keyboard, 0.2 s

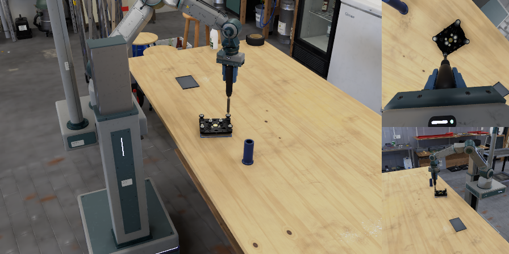R 159 768 1593, 0 100 0, -90 0 44, 35. Base. Camera 1006, -1 54 84, 100 1 0

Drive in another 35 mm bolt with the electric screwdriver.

> d1 f3 x10
